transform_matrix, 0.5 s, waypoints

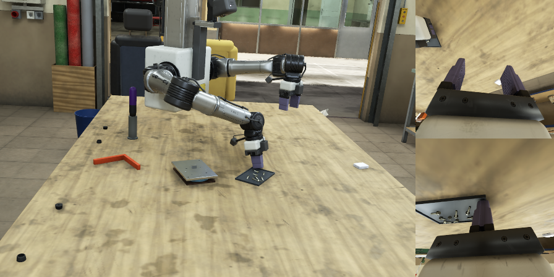R 530 -228 21, 26 -2 -97, -2 100 -2, 0. L 558 -21 225, 0 -1 -100, 21 98 -1, 72. Base. Camera 1115 -1735 633, -45 84 -31, 87 49 6
right matrix: -0.966 -0.023 0.258 0.530 -0.028 0.999 -0.018 -0.228 -0.257 -0.024 -0.966 0.021; gripper: 0.000
left matrix: -0.977 0.211 0.002 0.558 0.211 0.977 -0.008 -0.021 -0.003 -0.007 -1.000 0.225; gripper: 0.072
base: 0.000 0.000 0.000

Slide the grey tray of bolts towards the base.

right matrix: -0.959 -0.150 0.240 0.497 -0.146 0.989 0.036 -0.163 -0.243 -0.001 -0.970 0.011
left matrix: -0.977 0.211 0.001 0.557 0.211 0.977 -0.007 -0.020 -0.003 -0.007 -1.000 0.224
